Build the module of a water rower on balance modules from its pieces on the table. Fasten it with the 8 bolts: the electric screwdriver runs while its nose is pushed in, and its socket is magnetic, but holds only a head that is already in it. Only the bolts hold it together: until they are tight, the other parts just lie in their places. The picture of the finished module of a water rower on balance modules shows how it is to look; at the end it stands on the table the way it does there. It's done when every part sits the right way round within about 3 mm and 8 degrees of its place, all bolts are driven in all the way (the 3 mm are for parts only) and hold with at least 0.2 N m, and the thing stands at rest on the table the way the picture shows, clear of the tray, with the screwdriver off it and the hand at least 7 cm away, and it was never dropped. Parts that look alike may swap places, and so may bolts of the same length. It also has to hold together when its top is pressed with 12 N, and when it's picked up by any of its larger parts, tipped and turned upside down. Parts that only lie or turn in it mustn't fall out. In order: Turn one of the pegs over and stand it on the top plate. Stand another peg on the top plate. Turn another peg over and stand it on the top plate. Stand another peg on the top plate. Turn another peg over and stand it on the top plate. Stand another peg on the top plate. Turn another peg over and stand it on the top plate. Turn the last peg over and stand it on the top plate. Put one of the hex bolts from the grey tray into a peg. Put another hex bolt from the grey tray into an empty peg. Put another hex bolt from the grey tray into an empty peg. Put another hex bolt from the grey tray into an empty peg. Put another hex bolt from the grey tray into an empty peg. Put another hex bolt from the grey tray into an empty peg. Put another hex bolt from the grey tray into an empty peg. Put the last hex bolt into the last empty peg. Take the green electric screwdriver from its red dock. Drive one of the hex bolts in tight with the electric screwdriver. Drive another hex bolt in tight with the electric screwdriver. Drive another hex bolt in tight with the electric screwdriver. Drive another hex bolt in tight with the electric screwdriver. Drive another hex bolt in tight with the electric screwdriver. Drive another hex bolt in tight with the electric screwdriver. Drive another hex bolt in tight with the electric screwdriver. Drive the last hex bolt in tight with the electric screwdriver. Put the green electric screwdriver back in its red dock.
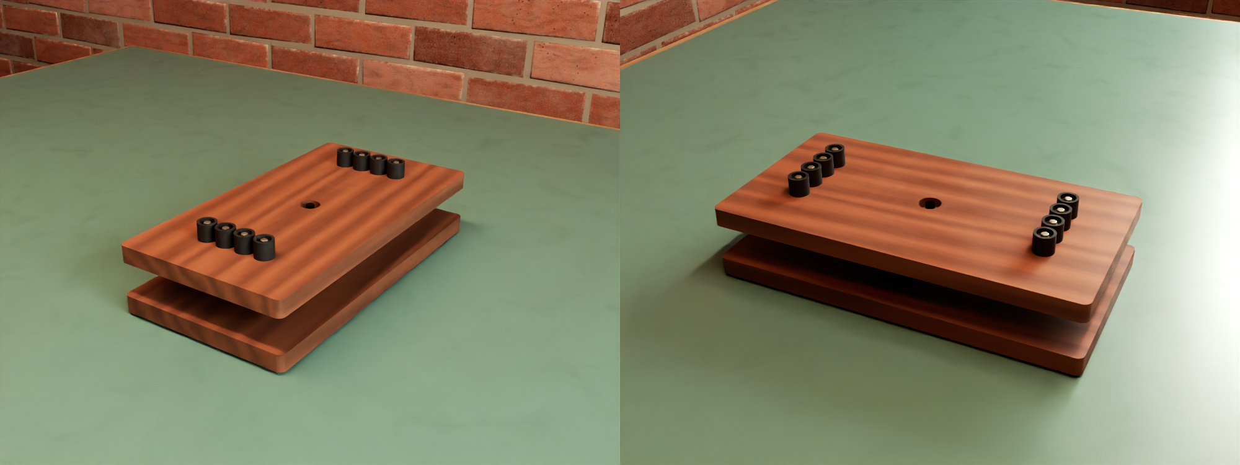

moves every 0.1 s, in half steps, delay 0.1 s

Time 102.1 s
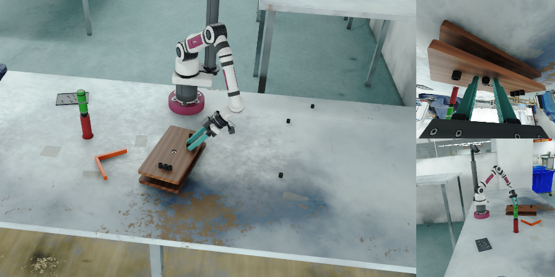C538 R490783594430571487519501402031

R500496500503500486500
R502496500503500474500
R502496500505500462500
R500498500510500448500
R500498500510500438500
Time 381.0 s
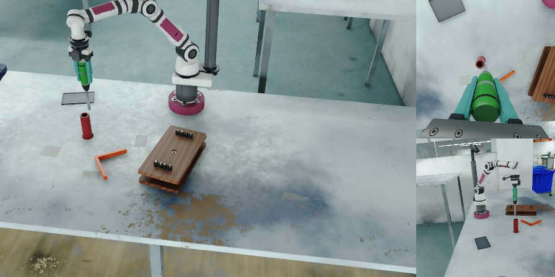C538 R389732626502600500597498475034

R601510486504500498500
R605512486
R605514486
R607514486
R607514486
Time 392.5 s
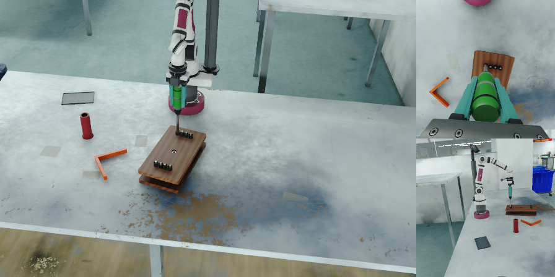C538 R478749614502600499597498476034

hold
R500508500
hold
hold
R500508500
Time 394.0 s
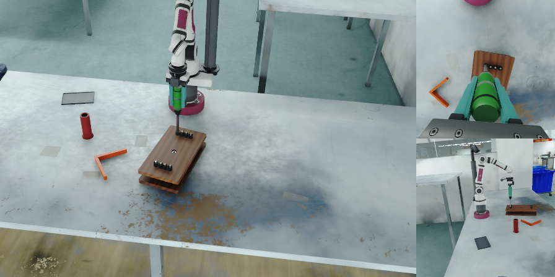C538 R478750614502600499597498476034

hold
hold
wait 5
R500502500
R500498500
R500494500
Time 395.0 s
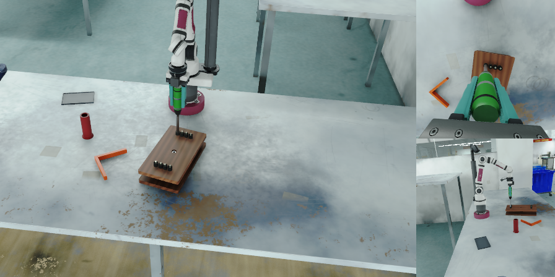C538 R478749614502600499597498476034

R500488500
R500482498
R500476496
R500480496
R500486496
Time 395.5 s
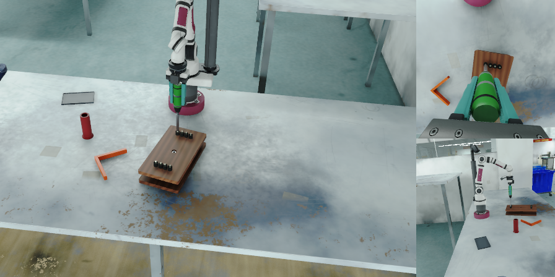C538 R478746614502600499597498476034

R500490496
hold
hold
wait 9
R502498498
R504500498
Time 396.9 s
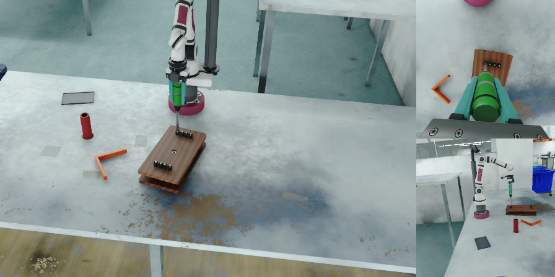C538 R478744613502600499597498476034

R508500498
R514502499
R516504499
R516506499
R514506499
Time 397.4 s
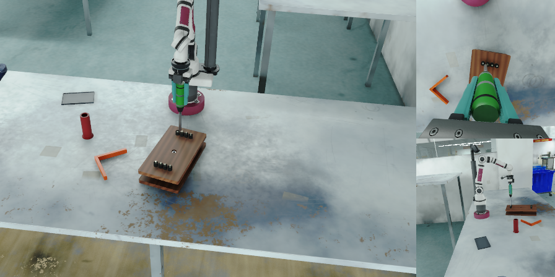C538 R481745612502600499597498476034

R508506500
R502504500
R500502500
R500504500
hold
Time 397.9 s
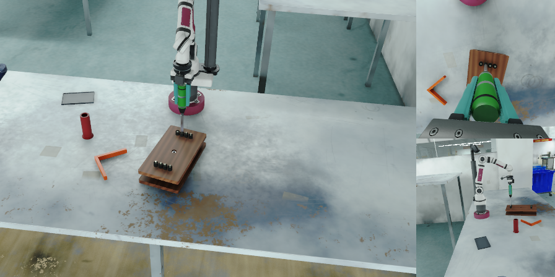C538 R483746612502600499597497476034

hold
R500502498
R502500498
hold
R502498502
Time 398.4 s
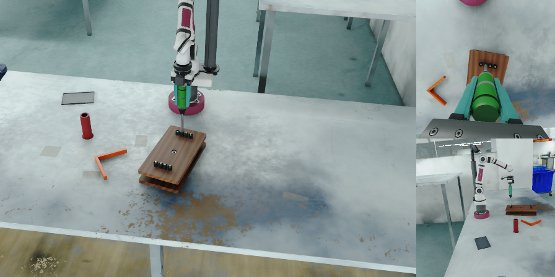C538 R483747612502600499597498476034

hold
R500498502
R498498502
hold
R498498500
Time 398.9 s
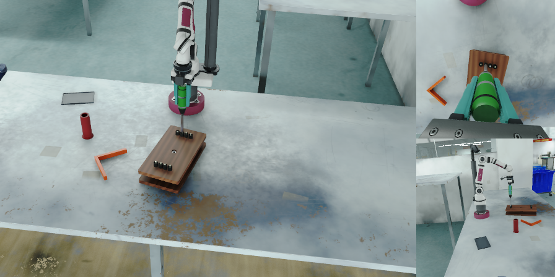C538 R483747613502600498597498476034

R498498498
hold
R500498498
R502500498
hold
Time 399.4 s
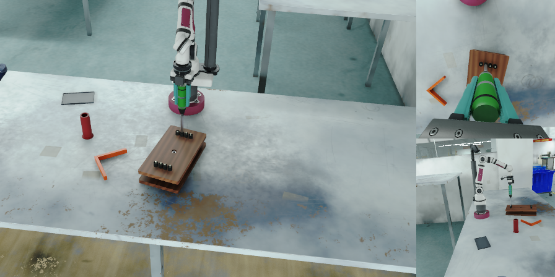C538 R483747612502600499597498476034

R500498500
hold
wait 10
R500500500
R500502500
R500506500
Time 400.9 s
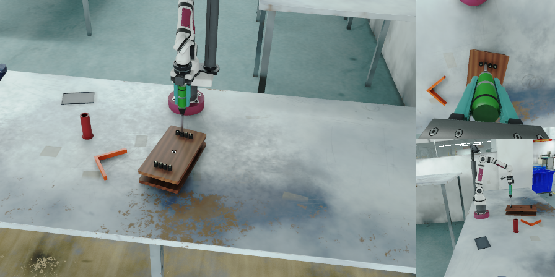C538 R483747612502600499597498476034

R500508500
R500508500
R500508500
R500508500
R500508500
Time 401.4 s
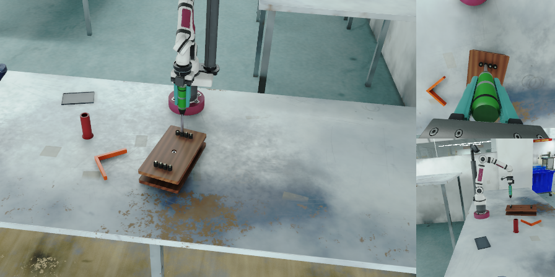C538 R483748612502600499597498476034

R500508500
hold
R500508500
hold
hold
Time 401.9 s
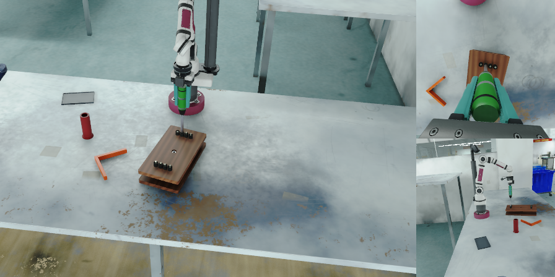C538 R483748612502600499597498476034

hold
hold
hold
hold
hold
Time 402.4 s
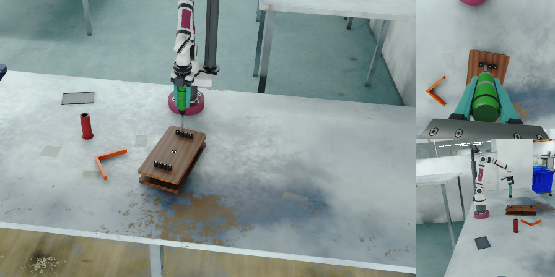C538 R483748612502600499597498476034

hold
hold
hold
hold
R500506500
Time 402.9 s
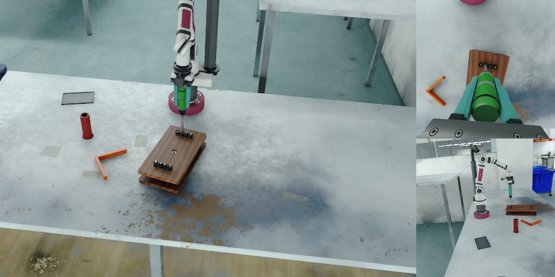C538 R483748612502600499597498476034

R500508500
hold
hold
hold
hold
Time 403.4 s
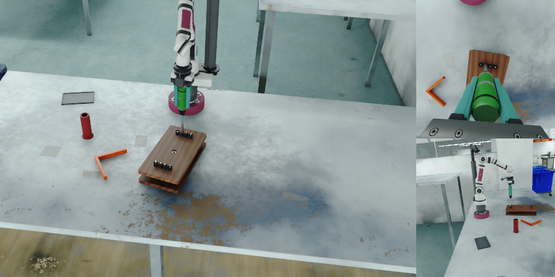C538 R483749612502600499597498476034

hold
R500508500
hold
hold
hold
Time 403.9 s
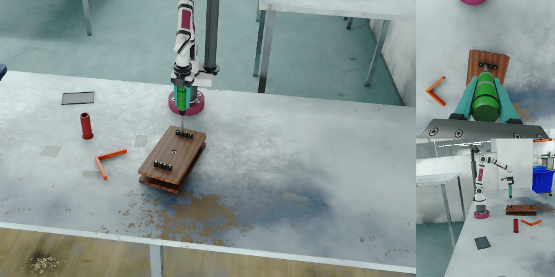C538 R483749612502600499597498476034

hold
hold
hold
R500508500
hold
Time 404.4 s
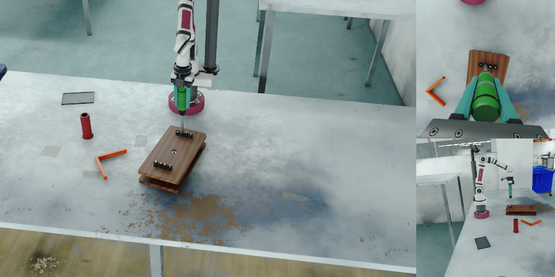C538 R483749612502600499597498476034

hold
hold
hold
R500508500
hold
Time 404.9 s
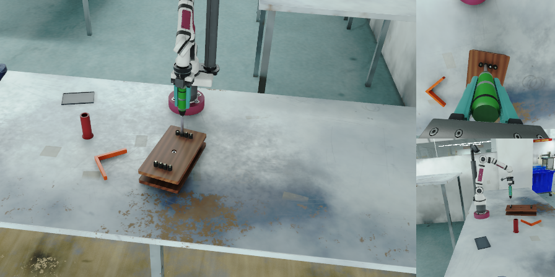C538 R483749612502600499597498476034

hold
hold
R500508500
hold
hold
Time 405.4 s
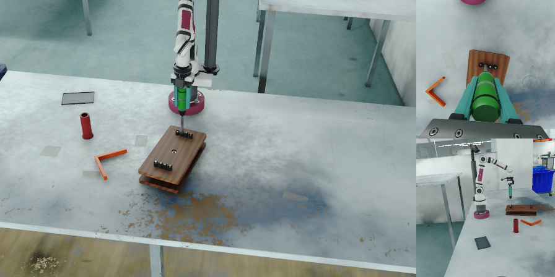C538 R483749612502600499597498476034

R500508500
hold
hold
hold
hold
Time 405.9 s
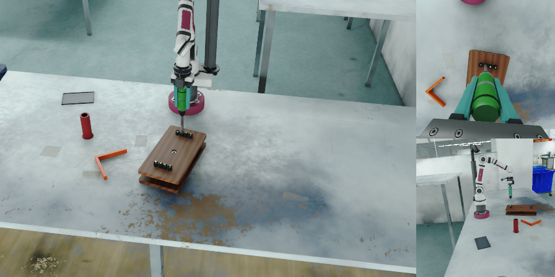C538 R483749612502600499597498476034

hold
hold
hold
hold
hold
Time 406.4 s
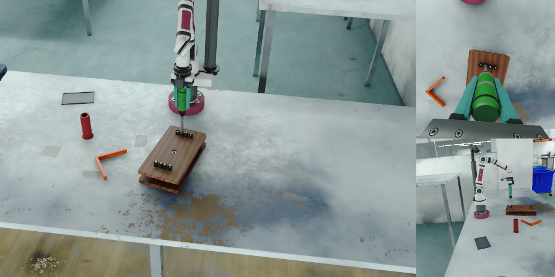C538 R483750612502600499597498476033

hold
hold
hold
hold
hold
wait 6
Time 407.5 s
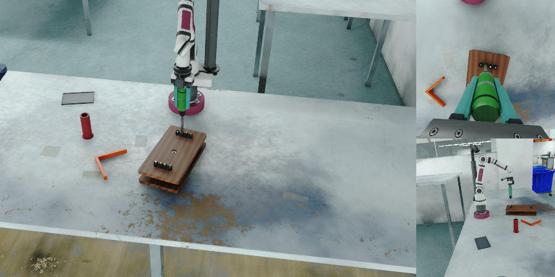C538 R483750612502600499597498476034

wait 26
R500502500
R500498500
R500492500
R500488500
R500482498
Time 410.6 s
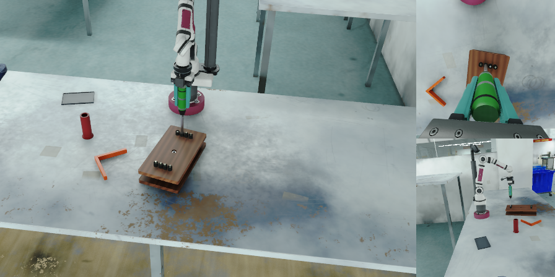C538 R483749612502600499597498476034

R500476496
R500480496
R500486496
R500492496
R500496496
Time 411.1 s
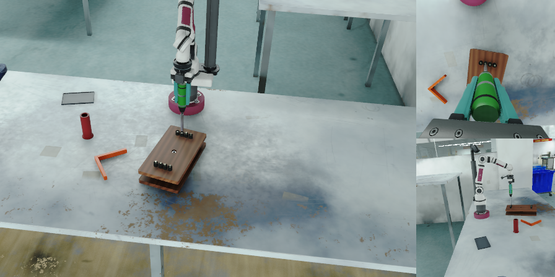C538 R483744611502600499597498476034

R500496498
hold
hold
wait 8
R504500500
R506500500
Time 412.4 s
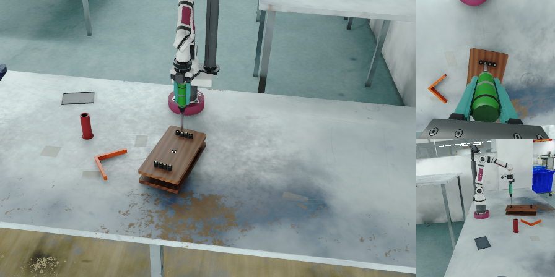C538 R483744611502600499597498476034

R510502500
R514502499
R516504499
R514506499
R510506500
